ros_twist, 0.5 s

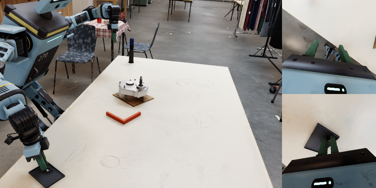R 481 -715 778, 19 8 -98, -37 93 0, 11. L 429 380 999, 0 0 -100, 42 -91 0, 64. Base. Camera 945 -1359 1446, -15 89 -44, 98 19 5

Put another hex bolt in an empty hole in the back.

right_twist: {linear: {x: 0.005, y: 0.032, z: 0.069}, angular: {x: 0.00, y: -0.04, z: 0.15}}
right_gripper: {position: 0.000}
left_twist: {linear: {x: 0.000, y: 0.000, z: 0.000}, angular: {x: 0.00, y: 0.00, z: 0.00}}
left_gripper: {position: 0.064}
cmd_vel: {linear: {x: 0.000, y: 0.000}, angular: {z: 0.000}}
